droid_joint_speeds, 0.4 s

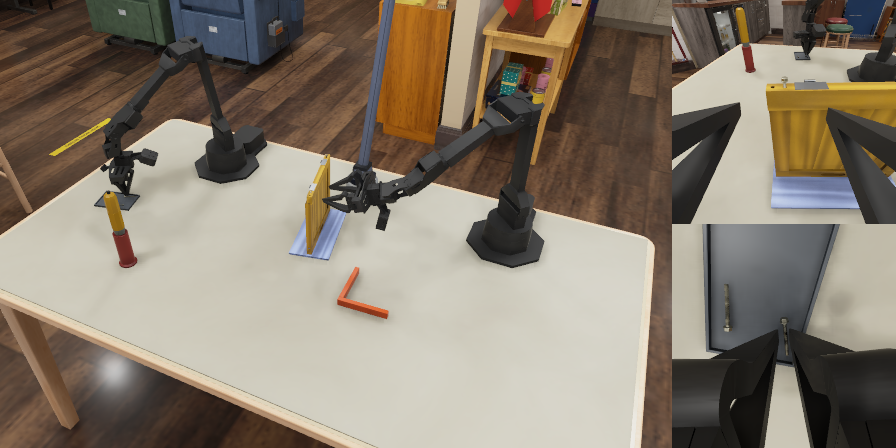R joints -31 8 120 0 51 -150, 351 -642 786, 0 0 -100, -87 -50 0, 8. L joints 46 2 121 113 33 50, 324 45 967, 21 -94 -28, -98 -19 -7, 64. Camera 1441 582 1843, -71 -33 -62, -43 90 0

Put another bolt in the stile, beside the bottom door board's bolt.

[0.00, 0.03, 0.00, 0.01, -0.05, 0.00, 0.88, 0.00, 0.00, 0.00, 0.00, 0.00, 0.00, 0.03]
